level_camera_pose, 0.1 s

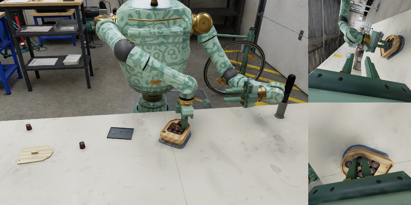R 140 702 931, 0 100 0, 11 0 -99, 13. L 313 539 922, -99 0 -12, 0 100 0, 32. Camera 756, 0 53 85, 100 0 0
R535676483500600500511500401013 L578635480401500488500600500032

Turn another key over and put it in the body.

R535675483
